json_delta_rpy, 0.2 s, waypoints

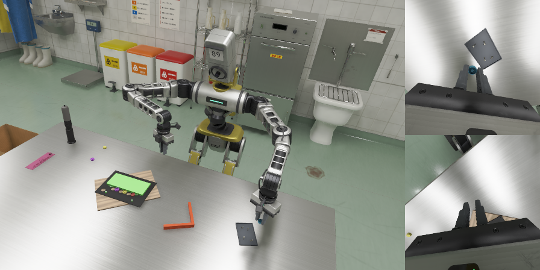R 352 -194 105, 0 0 -100, 37 93 0, 14. L 593 378 106, -1 0 -100, -42 -91 0, 19. Base. Camera 1431 352 986, -81 -25 -53, -35 93 9

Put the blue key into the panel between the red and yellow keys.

{"right": {"position": {"x": -0.9, "y": -2.1, "z": 0.0}, "rotation": {"roll": -0.1, "pitch": 0.0, "yaw": -0.3}}, "left": {"position": {"x": 2.2, "y": -4.7, "z": 0.4}, "rotation": {"roll": 0.0, "pitch": 0.0, "yaw": -1.0}, "grip": 0.08}, "base": {"forward": 0.0, "left": 0.0, "turn_left": -12.4}}
